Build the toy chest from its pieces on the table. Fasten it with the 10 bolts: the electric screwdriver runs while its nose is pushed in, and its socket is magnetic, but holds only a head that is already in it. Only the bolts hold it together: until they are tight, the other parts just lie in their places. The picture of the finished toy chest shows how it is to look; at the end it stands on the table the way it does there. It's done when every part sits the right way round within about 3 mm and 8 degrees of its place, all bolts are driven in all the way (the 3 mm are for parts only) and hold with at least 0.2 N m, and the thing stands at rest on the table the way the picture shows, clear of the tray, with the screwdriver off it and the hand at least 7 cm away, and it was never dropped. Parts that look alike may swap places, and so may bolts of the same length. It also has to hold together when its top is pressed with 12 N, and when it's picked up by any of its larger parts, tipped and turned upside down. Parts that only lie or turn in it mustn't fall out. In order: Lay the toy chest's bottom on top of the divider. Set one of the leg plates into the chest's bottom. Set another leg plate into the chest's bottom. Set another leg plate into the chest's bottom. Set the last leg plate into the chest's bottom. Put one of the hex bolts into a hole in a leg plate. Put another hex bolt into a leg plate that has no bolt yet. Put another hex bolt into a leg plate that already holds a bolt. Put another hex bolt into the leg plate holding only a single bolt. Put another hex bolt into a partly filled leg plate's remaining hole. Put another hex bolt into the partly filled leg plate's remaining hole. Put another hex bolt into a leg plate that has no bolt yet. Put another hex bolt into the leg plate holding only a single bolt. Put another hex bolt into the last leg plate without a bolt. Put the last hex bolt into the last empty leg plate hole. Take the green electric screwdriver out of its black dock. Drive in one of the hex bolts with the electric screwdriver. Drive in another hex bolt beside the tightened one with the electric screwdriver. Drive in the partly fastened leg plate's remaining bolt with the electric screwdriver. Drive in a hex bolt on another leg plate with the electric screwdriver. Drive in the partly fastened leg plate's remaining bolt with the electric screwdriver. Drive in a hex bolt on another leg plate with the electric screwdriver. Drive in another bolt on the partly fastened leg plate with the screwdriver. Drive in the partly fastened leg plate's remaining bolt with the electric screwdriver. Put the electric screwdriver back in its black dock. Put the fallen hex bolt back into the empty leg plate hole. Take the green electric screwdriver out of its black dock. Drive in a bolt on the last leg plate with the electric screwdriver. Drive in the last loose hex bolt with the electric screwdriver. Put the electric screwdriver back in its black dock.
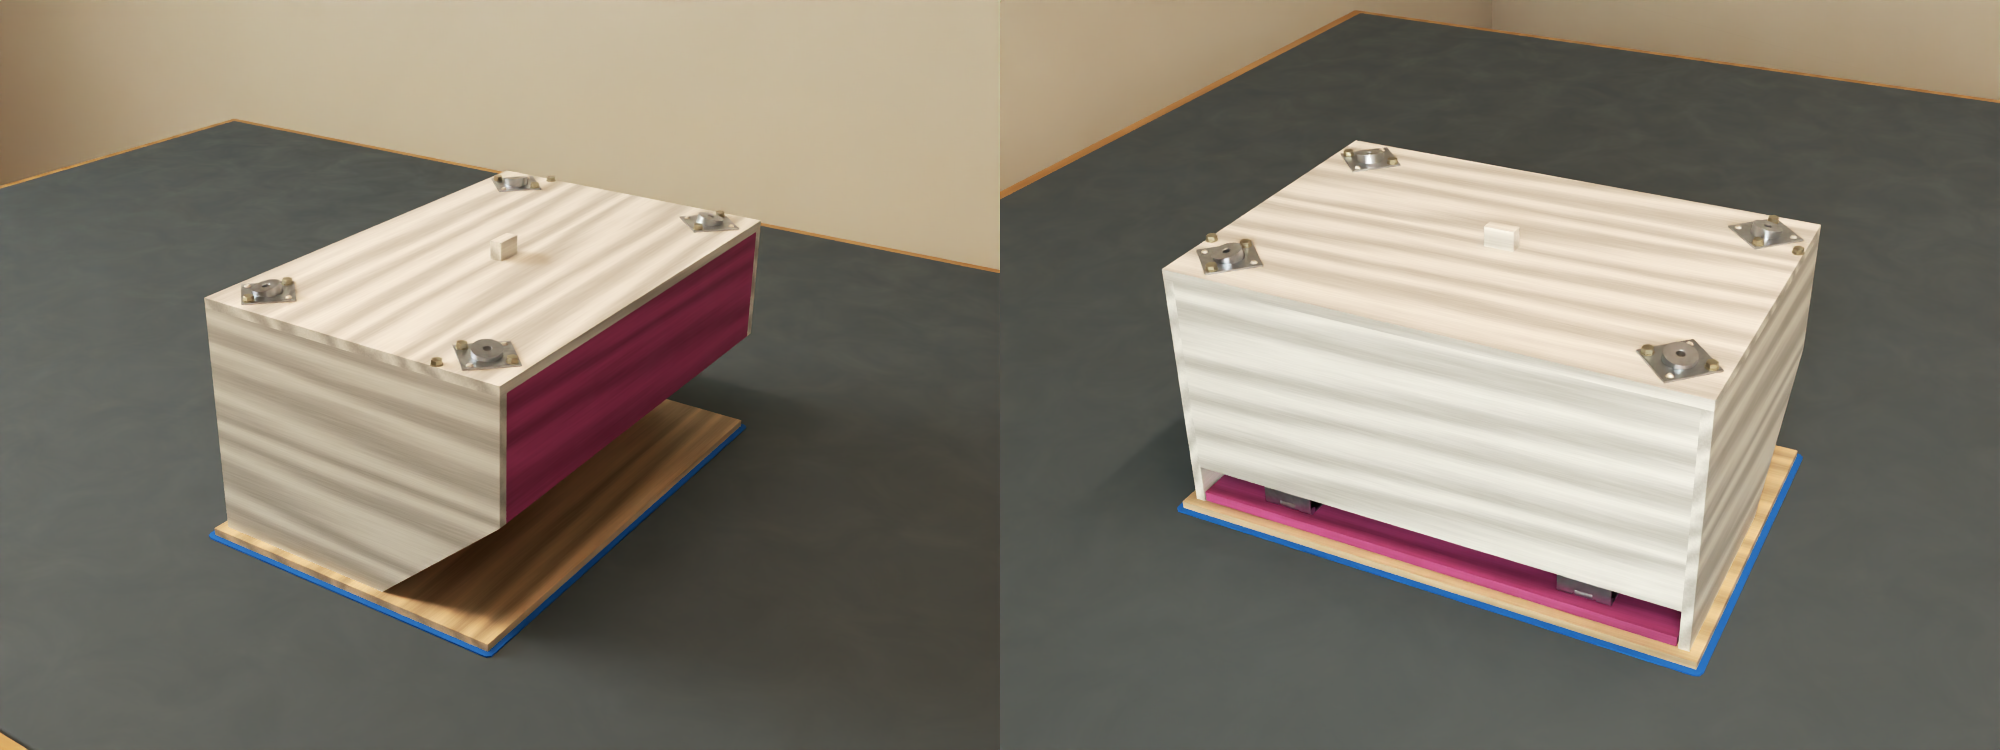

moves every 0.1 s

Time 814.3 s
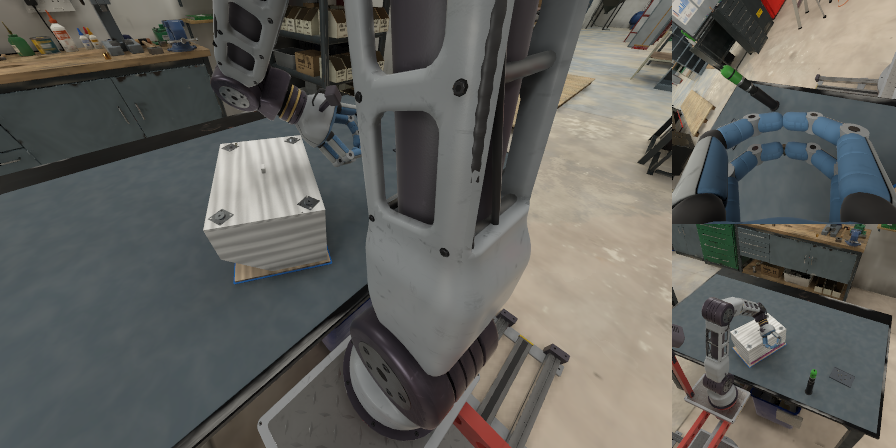C545 R516556362585551515484551416000t518493630i518506629m482508631r482491631e512469295

R471487467486474483500
R471489467487474482500
R471489467487475481500
R471492468488476480500
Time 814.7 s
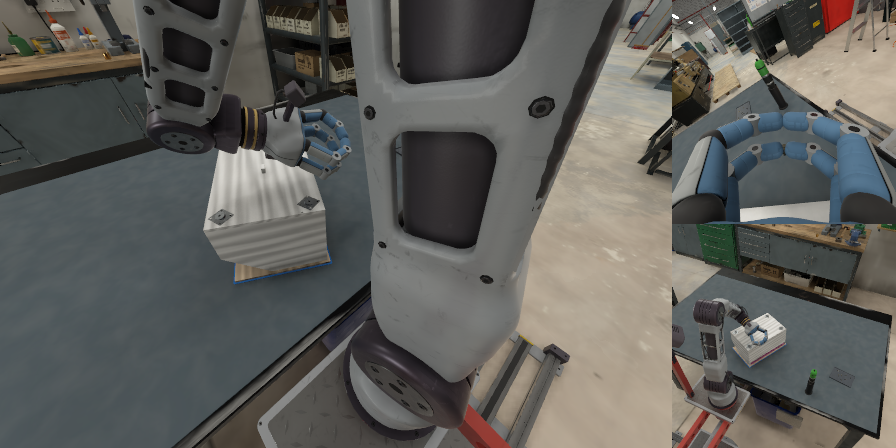C545 R505551349586534539527534410000t518493630i518506629m482508631r482491631e511468286

R470496469489476479500
R473502471491478480500
R476506474493481482500
R482510480495487486500
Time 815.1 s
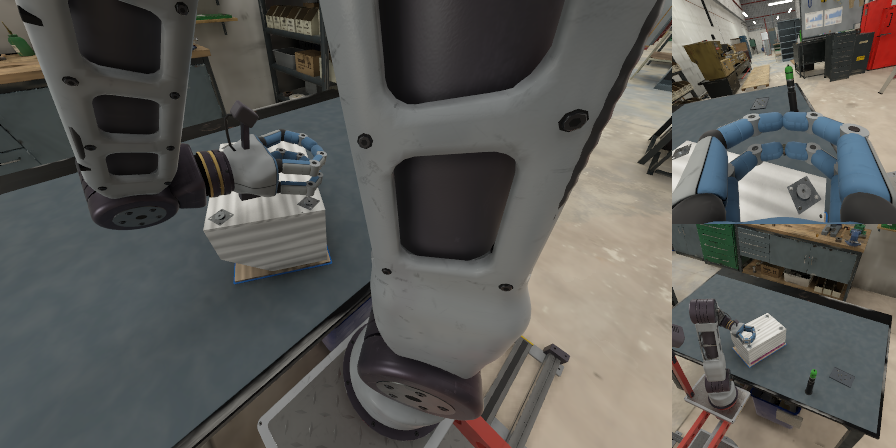C545 R494550338577517562561511421000t518493630i518506629m482508631r482491631e506468282

R488511486496492491500
R494510492498496496500
R498507496
R500504499500500500500
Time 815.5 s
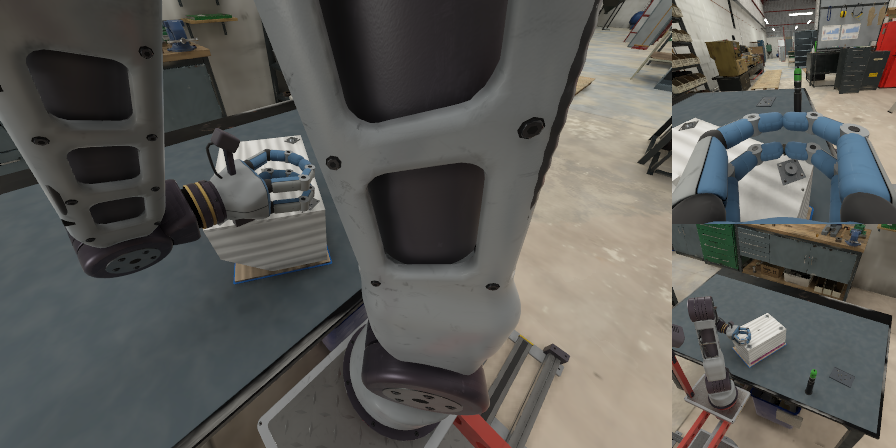C545 R491554334573512567568503426000t518493630i518506629m482508631r482491631e500470281

R500502500
hold
hold
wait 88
R499501499
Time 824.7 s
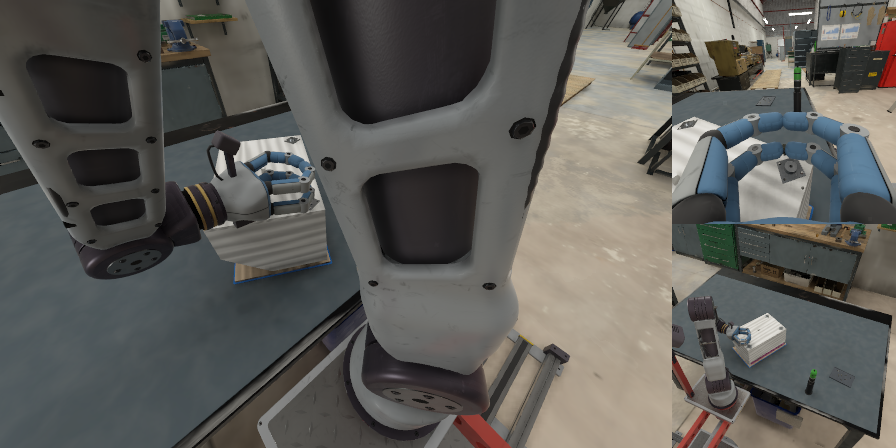C545 R491554334573513567567503426000t518493630i518506629m482508631r482491631e500470281

R498503498499500501500
R496505498498500501500
R496507498498500502500
R495509497498500502500
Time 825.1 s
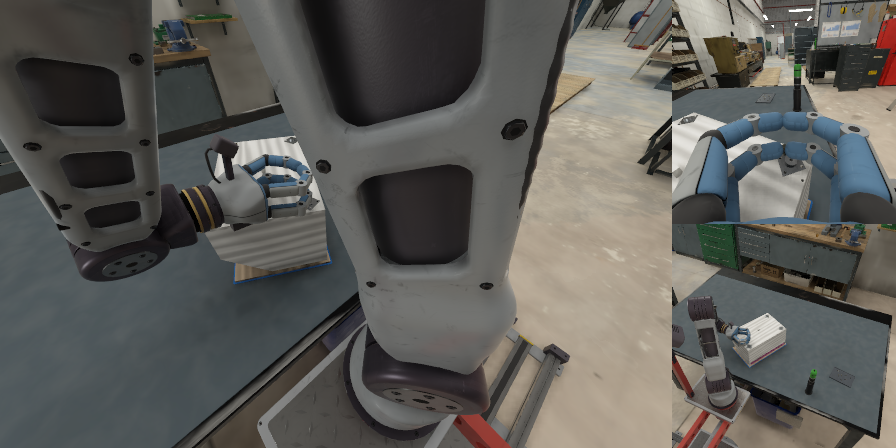C545 R489556333573515567567502426000t518493630i518506629m482508631r482491631e498470281

R496509497498500502500
R497507498
R499505499
hold
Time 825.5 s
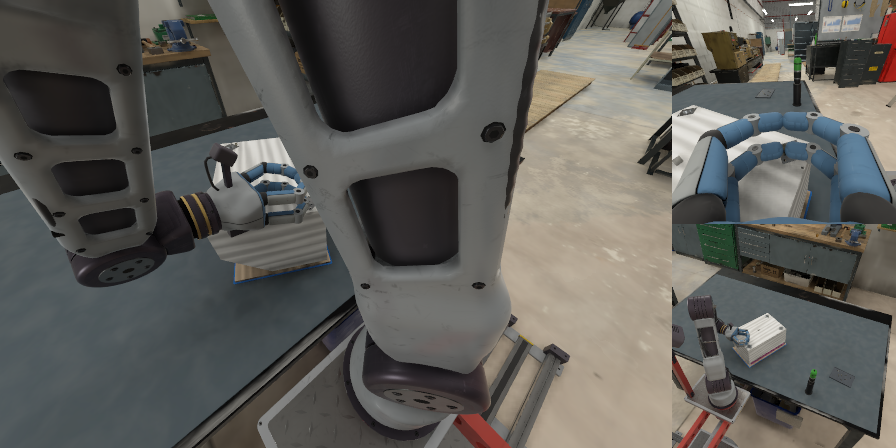C545 R488559332573517567567502426000t518493630i518506629m482508631r482491631e496471281

R500502500
hold
R500501500
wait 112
R499501500499500500500
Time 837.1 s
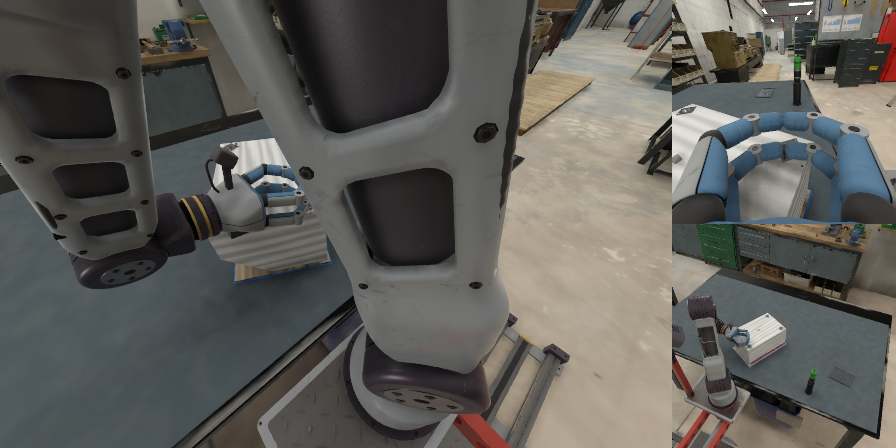C545 R488560332573517567567502426000t518493630i518506629m482508631r482491631e496471281

R499503500498500500500
R499503500
hold
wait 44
R500501500
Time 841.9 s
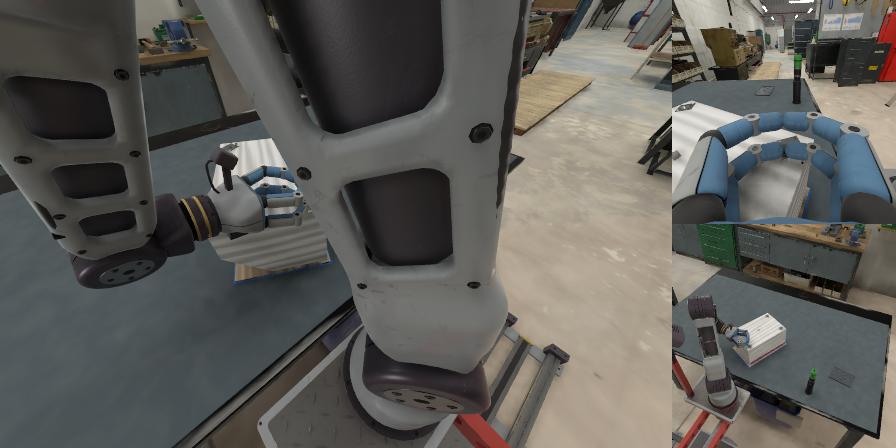C545 R488560332573518566567501426000t518493630i518506629m482508631r482491631e495471281

R500504500e501504500
R500505500
hold
hold
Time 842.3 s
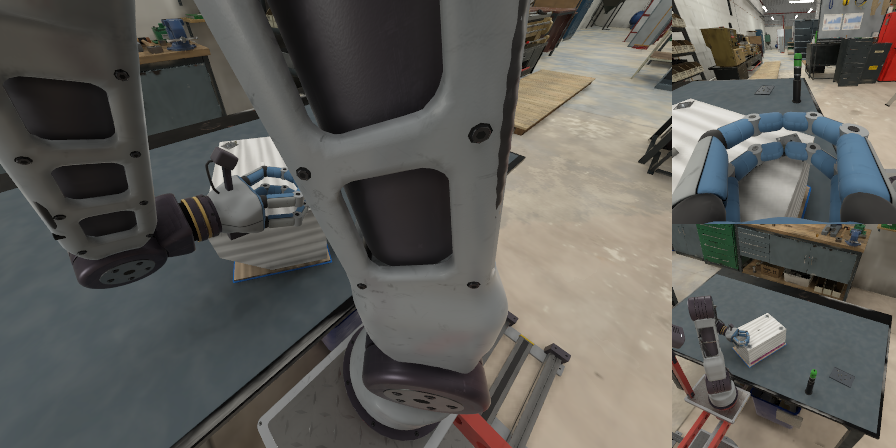C545 R488560332573518566567501426000t518493629i518506629m482508631r482491631e495471281

hold
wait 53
Rt500498501i500502501m500499499r500501499
Rt500495501i500505501m500503500r500498500
Rt500494501i500507501m500504500r500496500
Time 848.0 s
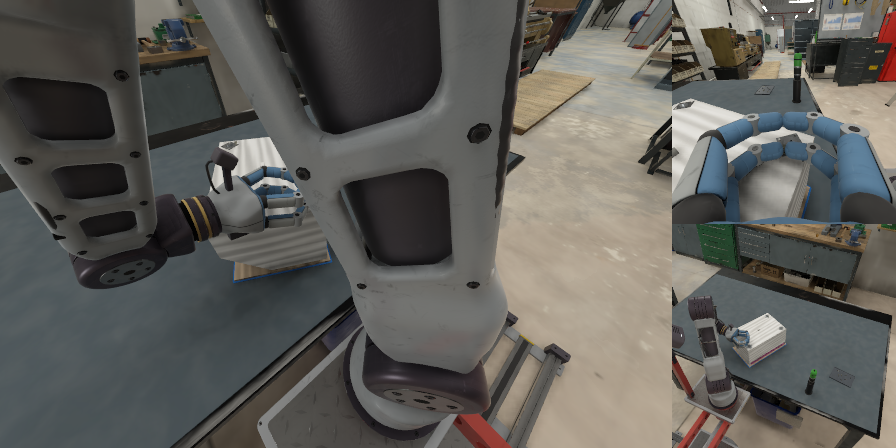C545 R488561332573518566567501426000t518491630i518507630m482509630r482491631e495471281

Ri500505501m500504500
hold
hold
hold
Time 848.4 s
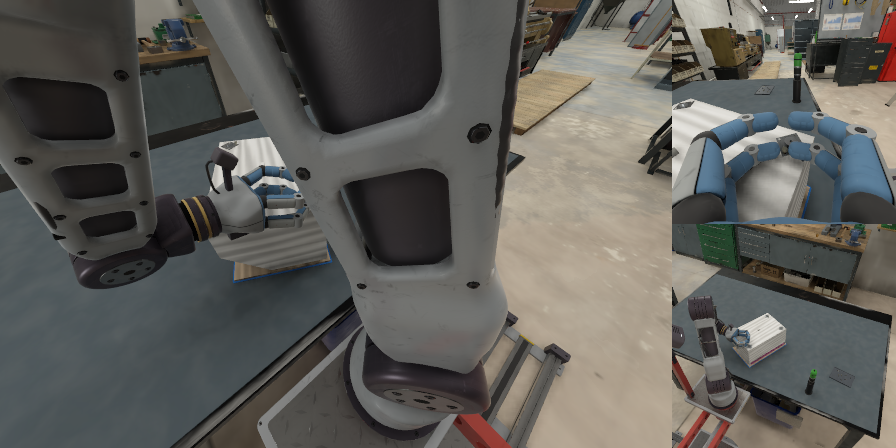C545 R488561332573518566567501426009t518487630i518512631m482512630r482487631e495471281

hold
hold
hold
hold
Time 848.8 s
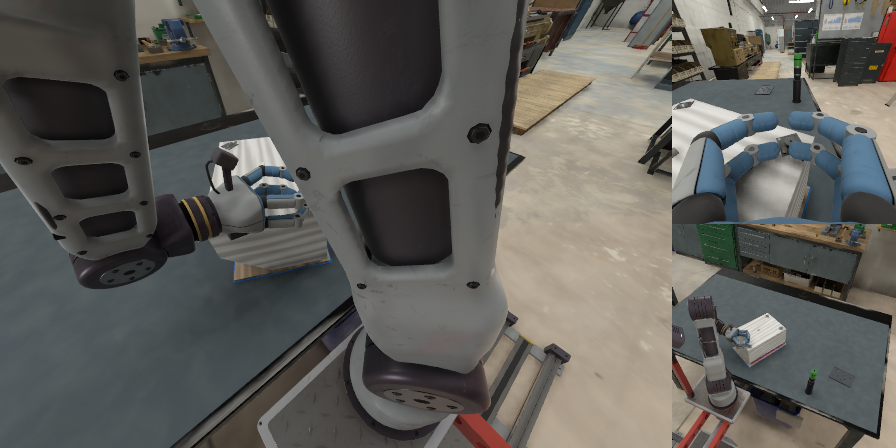C545 R488561332573518566567501426009t518487630i518512631m482512630r482487631e495471281

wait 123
R500498500
R500496500
R501492500
R502488501500501501500
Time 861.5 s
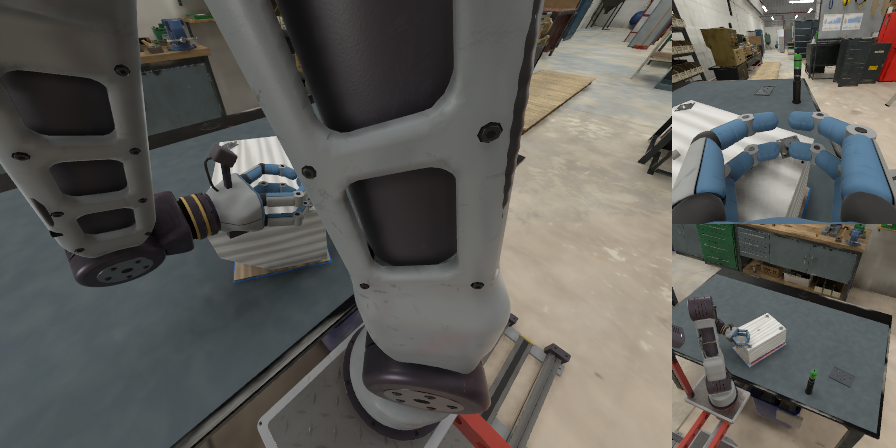C545 R488559332573518566567501426009t518487630i518512631m482512630r482487631e497471281

R505484504501504503500
R509483510502509507500t500501500r500501500
R516483518504516512500
R522486525506522516500
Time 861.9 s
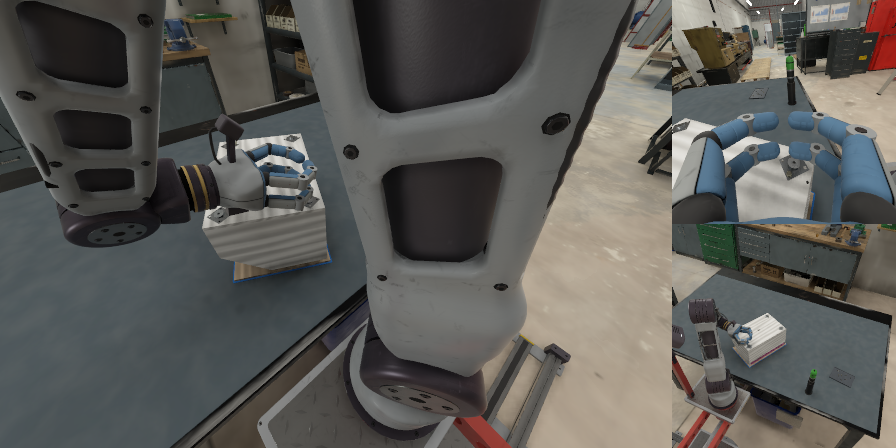C545 R492553336578524558557509419008t518488630i518512631m482512630r482488631e505468282

R527493531508526518500
R531500535509528519500m500499500
R533506537511530519500
R533510538512530519500
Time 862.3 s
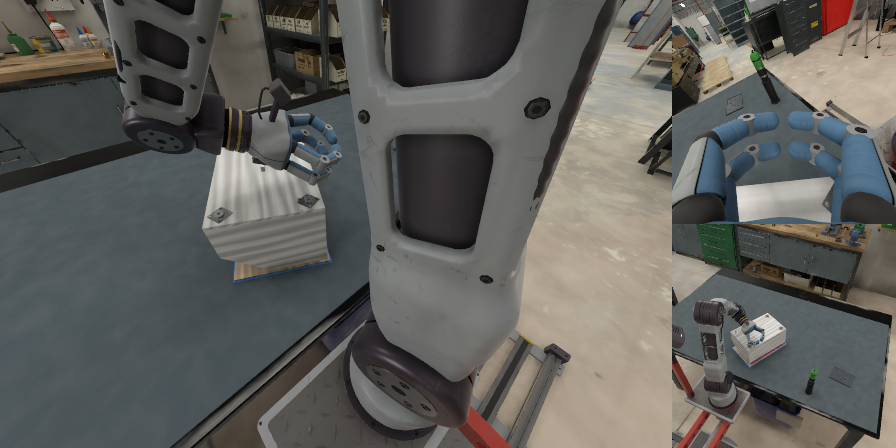C545 R504552349586541529517530406008t518488630i518512631m482512630r482488631e510468288

R531514539512530517500
R531515539513530516500
R531517539513530515500
R533517538514530514500i500499500m500499500r500501500
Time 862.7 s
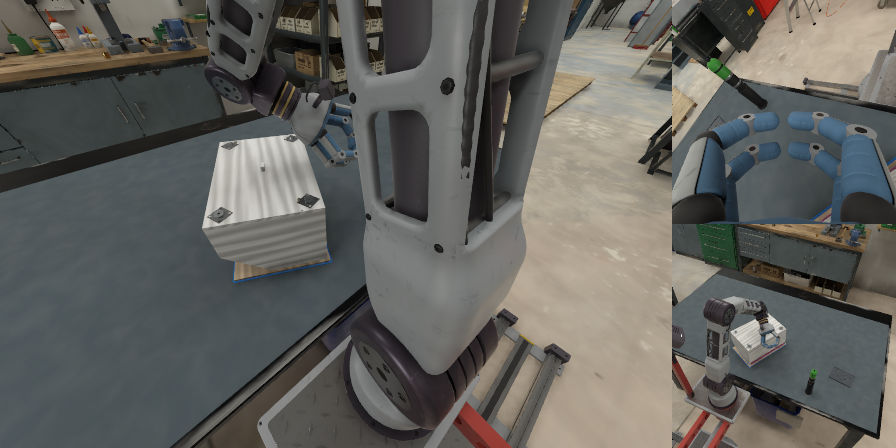C545 R516558364581559501469544415008t518488630i518512631m482512630r482488631e511470299

R532518539514530512500m500500501
R531519538514531511500
R530520538514531511500
R529520538514531510500
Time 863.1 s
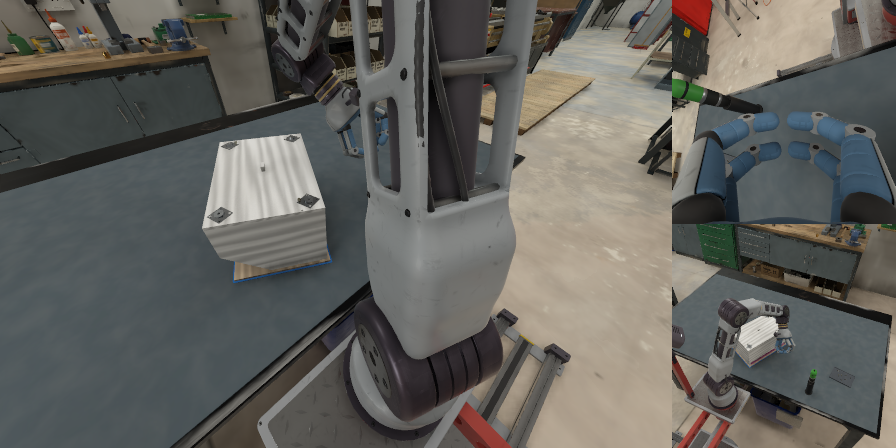C545 R528567379566573480430548447007t518488630i518511631m482512631r482489631e515474314

R528520539514531509500m500500499
R528520539514531508500t500501500m500499499
R528521539514531508500
R528522539513532507500
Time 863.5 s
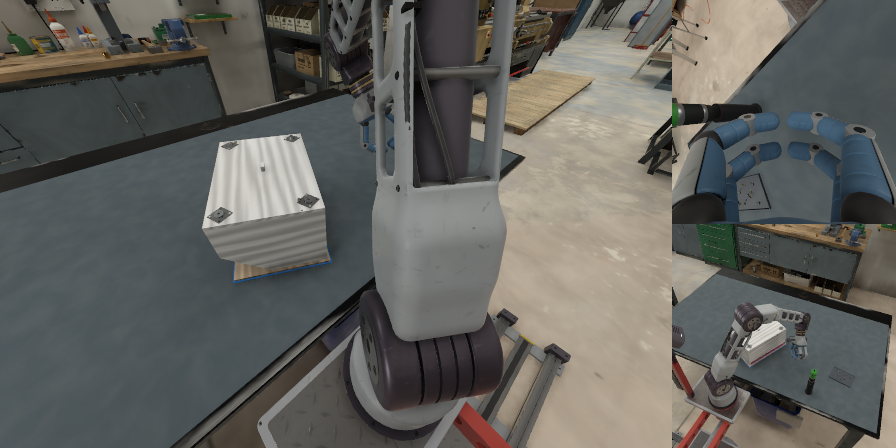C545 R538575394545584471411544492006t518489630i518511631m482511630r482489631e521480329

R528523540513533507500
R528523540513533506500
R527523542514533506500
R527523544513533506500
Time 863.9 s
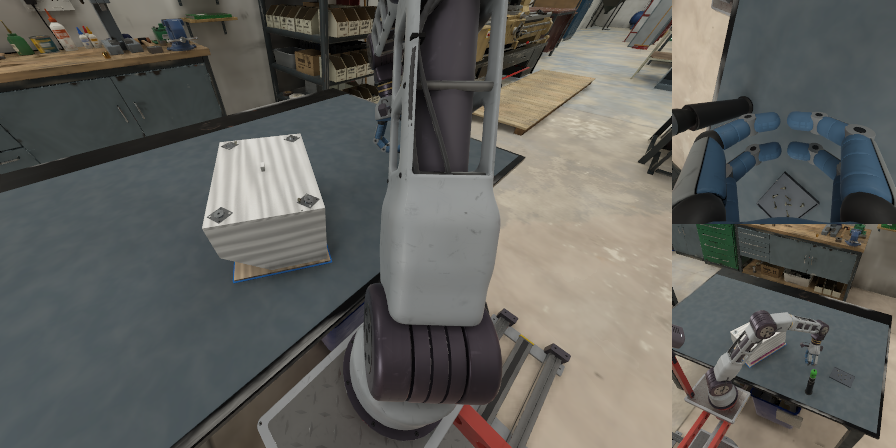C545 R549584411523593471415533540006t518489630i518511631m482511630r482489631e531490342

R527523544513534506500
R527523544513534505500
R526523542513535505500
R525523540512534505500
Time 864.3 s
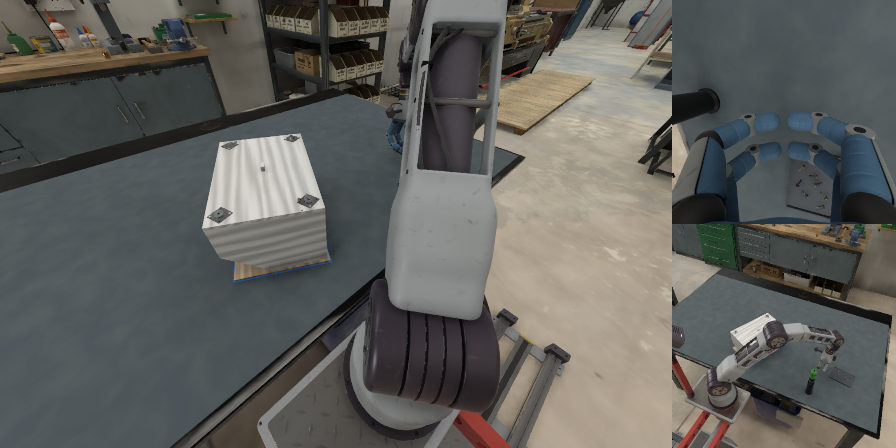C545 R559594429503598481442517580006t518489630i518511631m482511630r482489631e542501353

R524521538512532505500
R520520534511529504500
R515516526508522503500
R510513518506515502500
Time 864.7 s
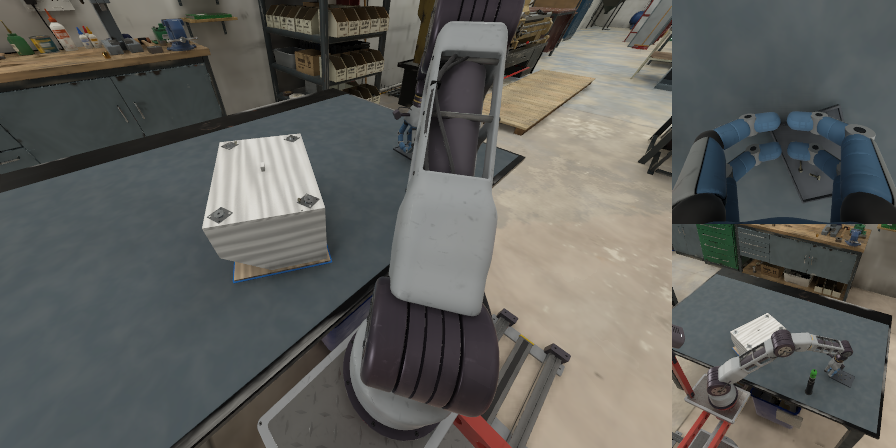C545 R566602443492600495478503598006t518489630i518511631m482511630r482489631e550510359

R506508510504508501500
R502504505
R499501502
hold
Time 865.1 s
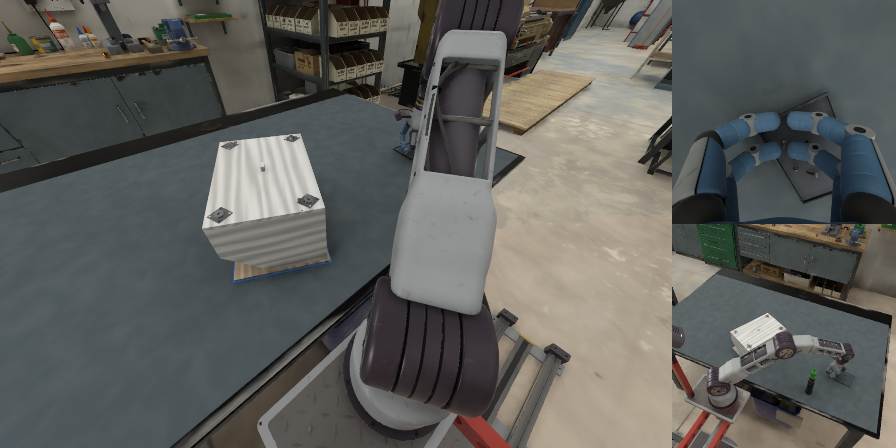C545 R568604446491600499485499599006t518489630i518511631m482511630r482489631e551512360

hold
R500500500
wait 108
R500501500500499500500
R500503499500498500500
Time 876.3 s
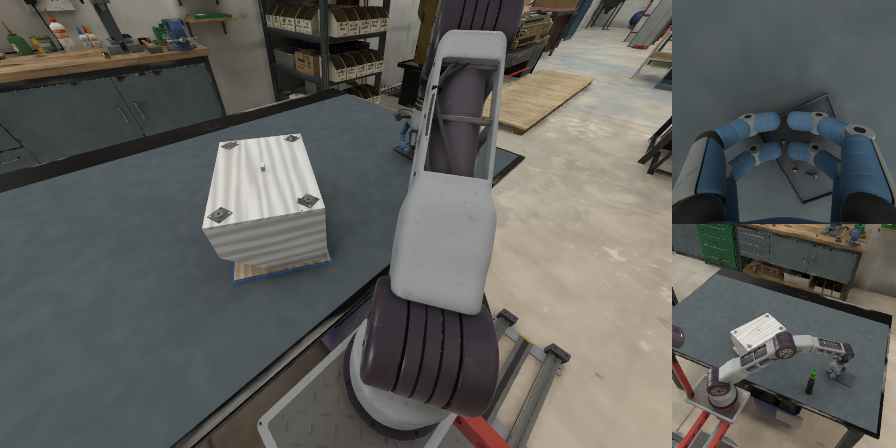C545 R568604446491600499484499599006t518489630i518511631m482511630r482489631e551512360

R500505499500497500500
R500506499500497500500
R500506500500497500500
R500505500
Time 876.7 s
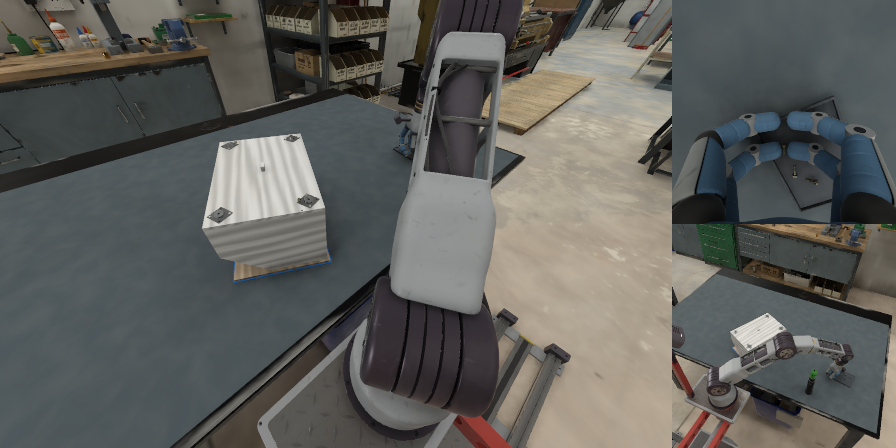C545 R568606446491600499480499598006t518489630i518511631m482511630r482489631e551513360

R500503500
hold
hold
hold
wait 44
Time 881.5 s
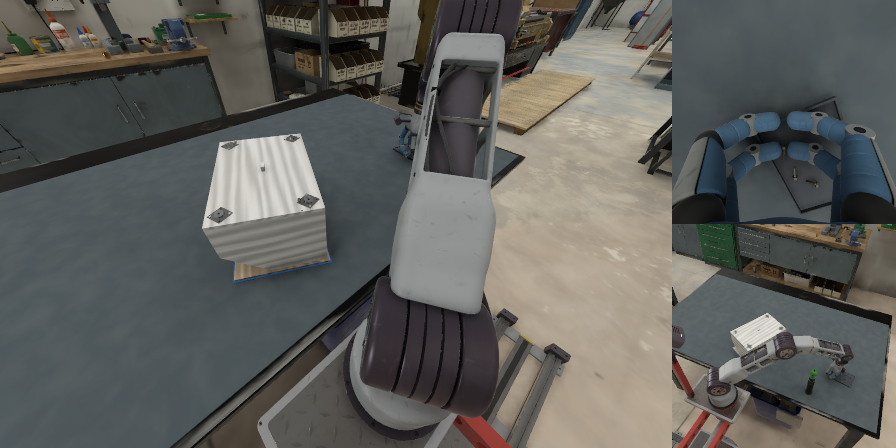C545 R568607446491600499480499598006t518489630i518511631m482511630r482489631e551513361

Rt500502500i500497500m500497500r500503500
Rt500505500i500495500m500495500r500505500
Ri500495500r500505500
Rt500504500i500495500m500501500r500500499
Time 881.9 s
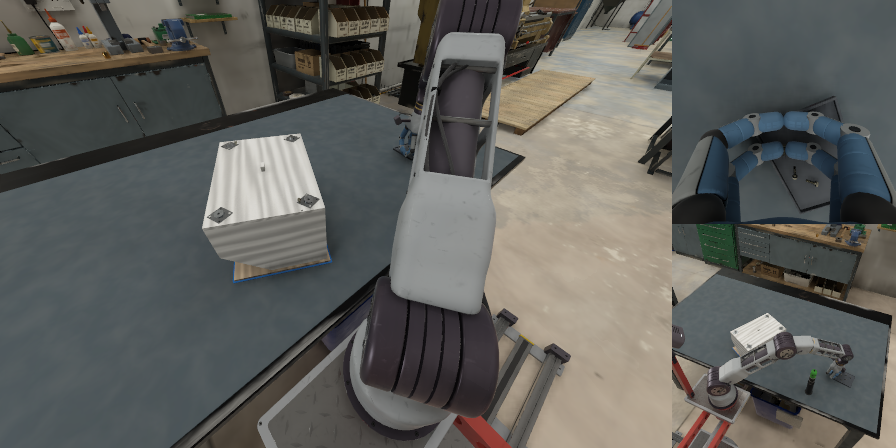C545 R568607446491600499480499598000t518493631i518507631m482509631r482491632e551513361

Rt500500499i500499499m500498498r500503498
Ri500499498m500497498
hold
Ri500499499
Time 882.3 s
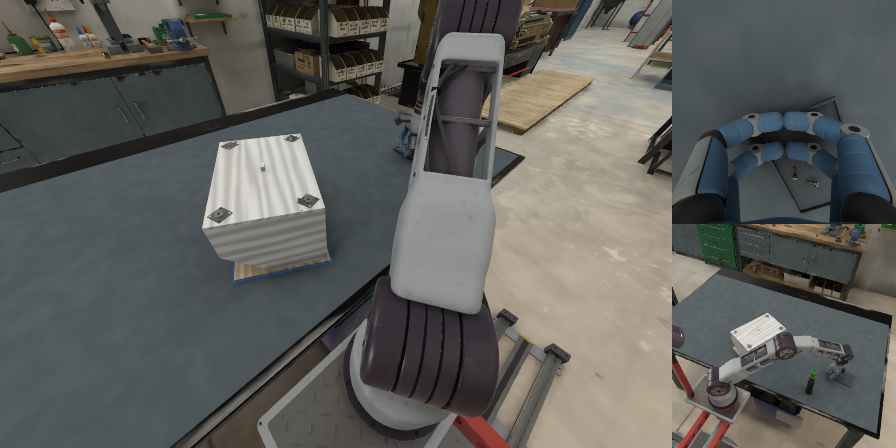C545 R568607446491600499480499598000t518493630i518507630m482509631r482491631e551513361

hold
hold
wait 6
R500499500
R500497500
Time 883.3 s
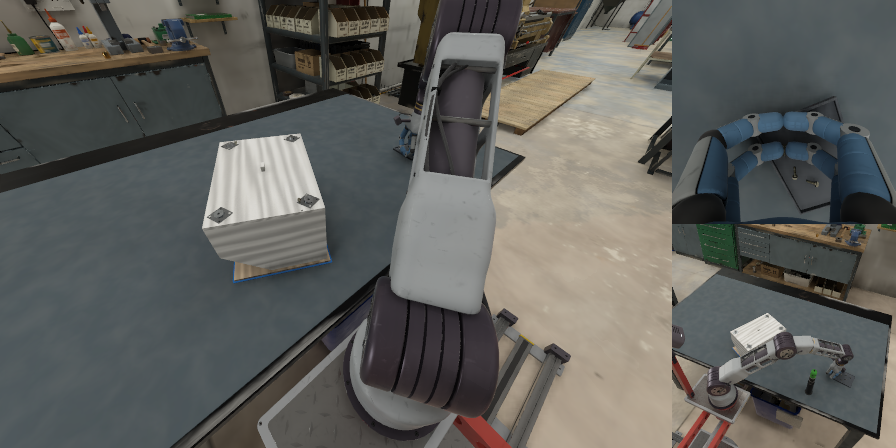C545 R568607446491600499480500598000t518493630i518507630m482509631r482491631e551513361

R500494500
R500492500
R499492499
R499494499
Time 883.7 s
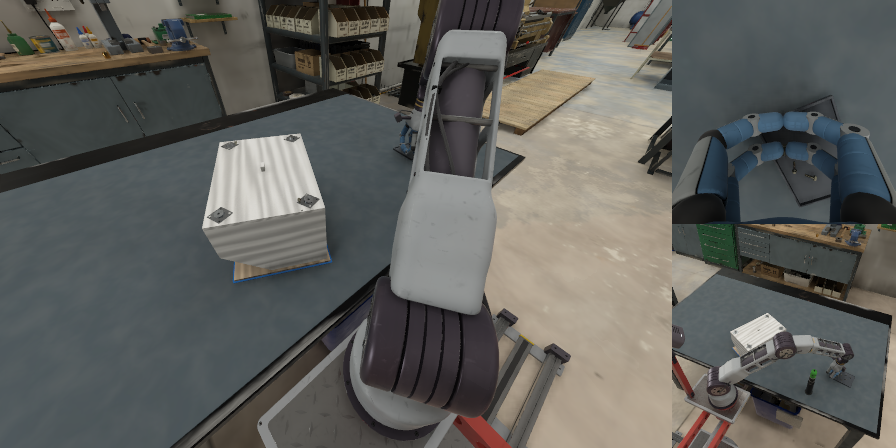C545 R568604446491600499480499598000t518493630i518507630m482509631r482491631e551512360

R500496500
hold
hold
hold
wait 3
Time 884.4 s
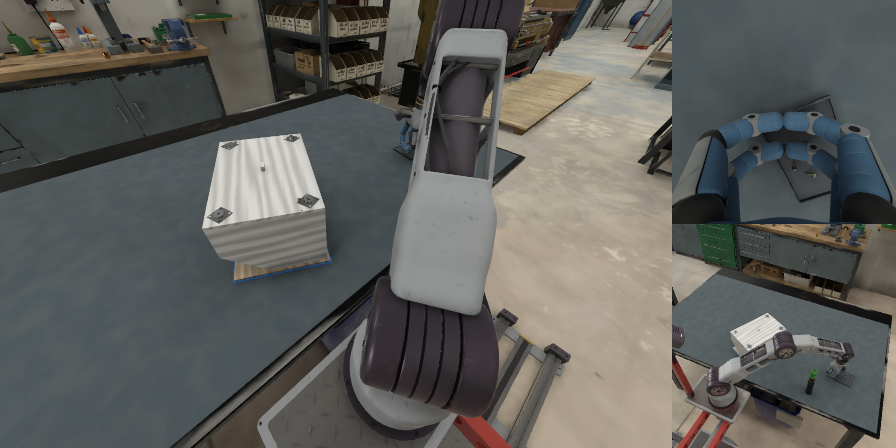C545 R568603446491600499480499598000t518493630i518507630m482509631r482491631e551512360

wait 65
Ri500498499r500504498
R499498499500499500500m500496498
R498496497499498500500t500501500r500505498
R496491493498494499500i500498499m500495498
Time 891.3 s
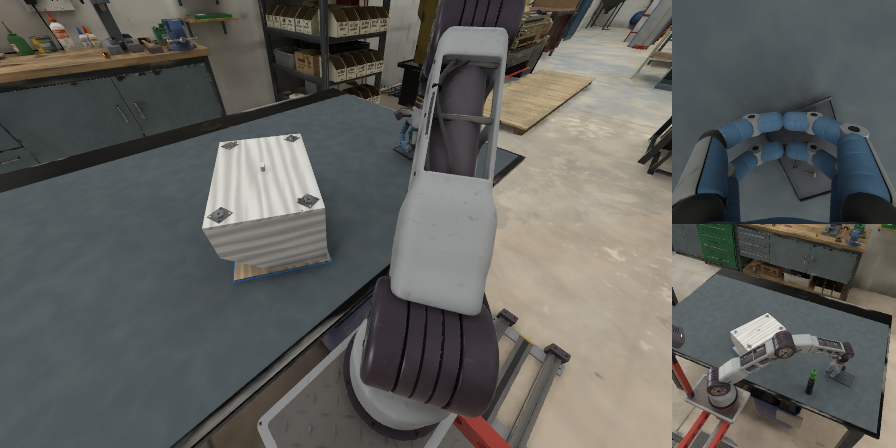C545 R567602445491600498478500598000t518493630i518506630m482509631r482492631e551511359

R494488488496488499500
R489483480493481498500
R486481473491475497500t500501499
R482478468489471496500
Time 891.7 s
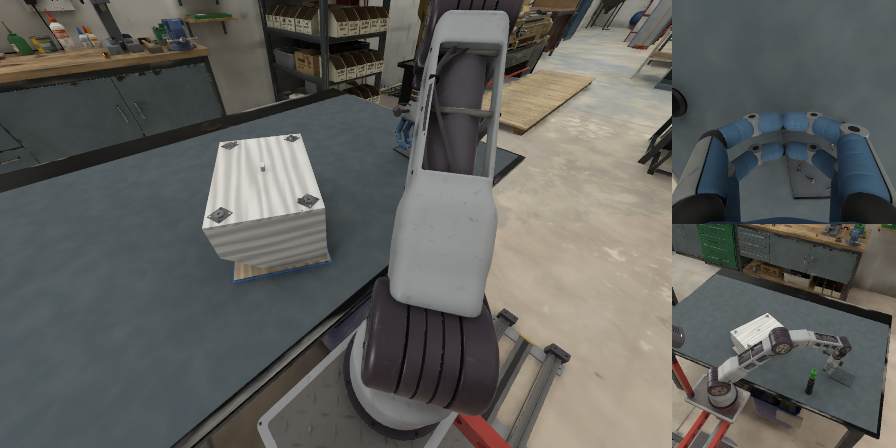C545 R563595436497599487452510587000t518493630i518506630m482509631r482492631e547506357

R481479465488470495500
R480480463488469495500
R479480461488469495500
R478481460487469495500
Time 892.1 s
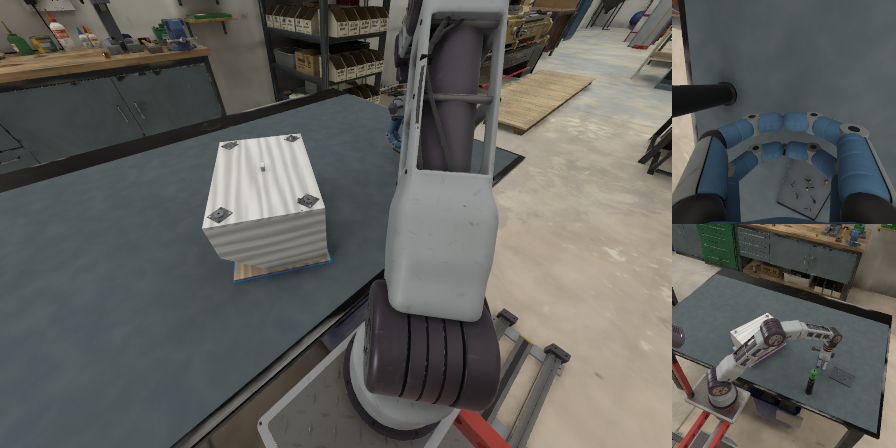C545 R556587420513596473422526557000t518493630i518506630m482509631r482492631e538497350

R478481459487469495500
R479481460487469495500
R480481460487469495500
R481482461486470494500
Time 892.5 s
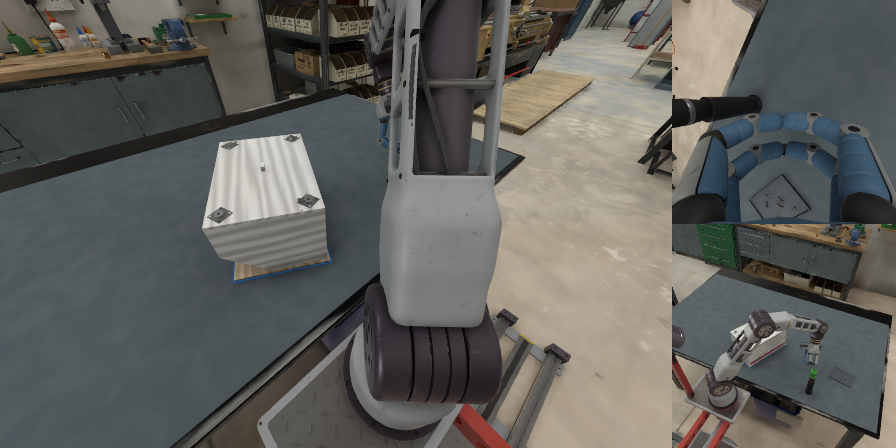C545 R548579403533589467409539513000t518493630i518506630m482509631r482492631e529487339

R481481461486470494500
R479481462486470493500
R477481461487470493500
R476483461486470492500
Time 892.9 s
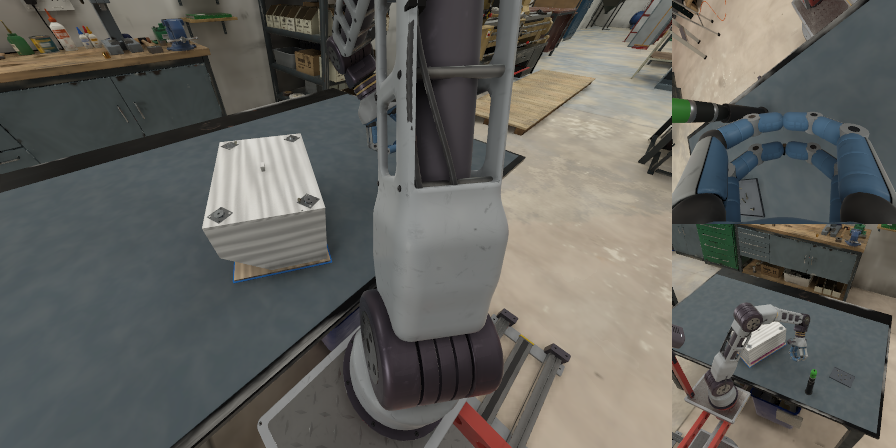C545 R541572388555578471417546468000t518493630i518506630m482509631r482492631e521479326

R475482462486471491500
R474483463486471491500
R473483463486471490500
R472485464486472489500
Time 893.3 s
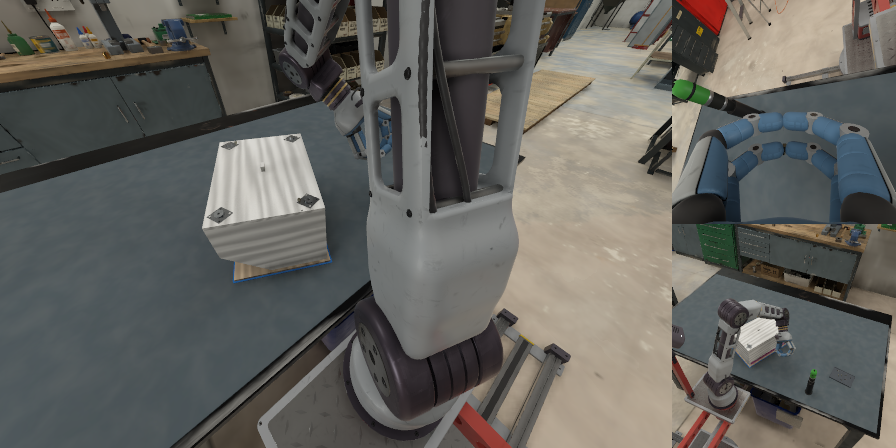C545 R531564373575565484445546430000t518493630i518506630m482509631r482492631e515473311

R470487465486472489500
R470487464487473488500
R469487464487473487500
R469487464487473486500
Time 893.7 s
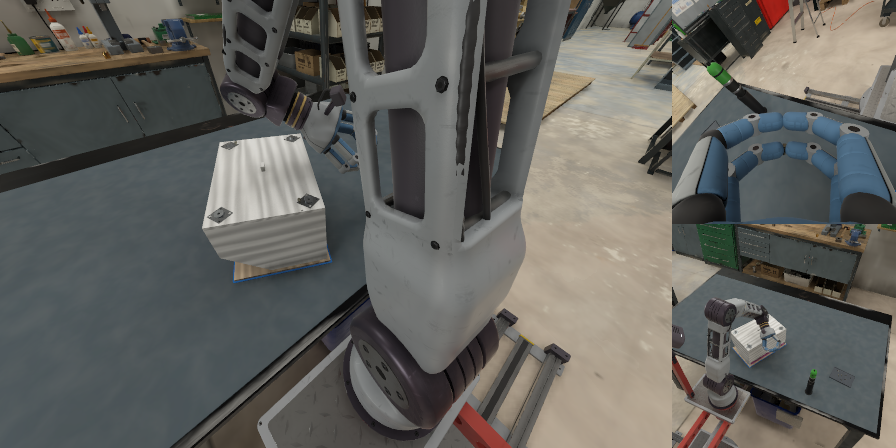C545 R519559359587549506485537408000t518493630i518506630m482509631r482492631e511470299

R470487463487473485500
R469487463488474484500
R468488463489474483500
R467491464490475482500
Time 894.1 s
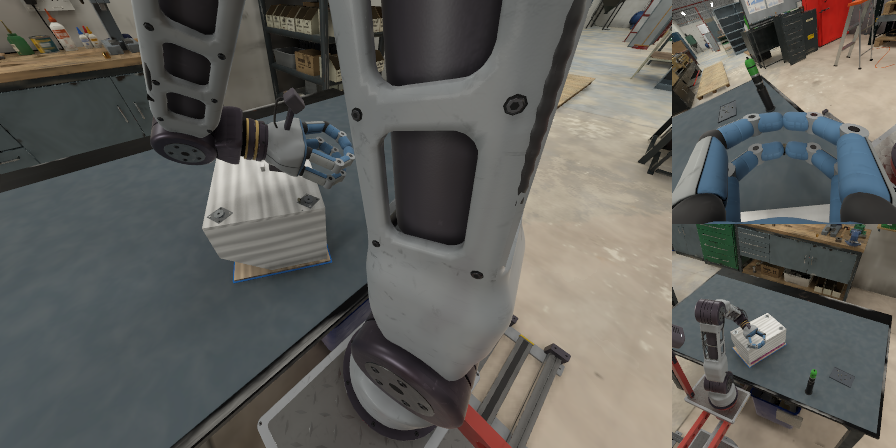C545 R507553345589531533528521406000t518493630i518506630m482509631r482492631e509468288

R468493465490475482500
R470497468492477482500
R473499470493479483500
R478502477495484486500
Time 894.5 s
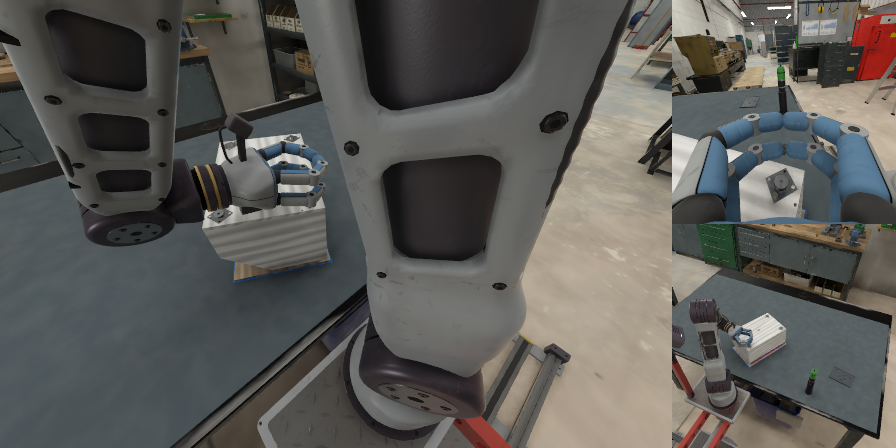C545 R495551332580515559559501419000t518493630i518506630m482509631r482492631e504469282

R484504483497489490500
R491505491498494495500
R496505495499498498500
R499503498
